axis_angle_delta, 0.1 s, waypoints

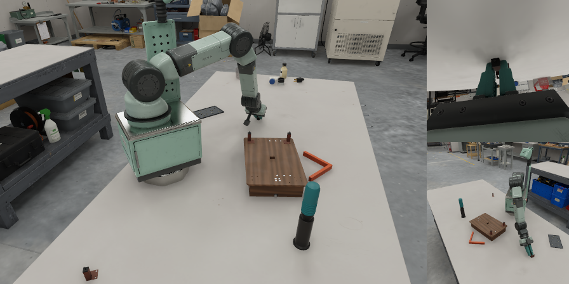R -187 588 19, -44 57 -70, -79 -61 0, 12. Camera 920 -245 697, -76 39 -52, 46 89 -2

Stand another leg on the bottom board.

position: 2.5 -1.2 5.3; rotation: -0.77 -0.60 0.22 9.8; gripper: 0.7
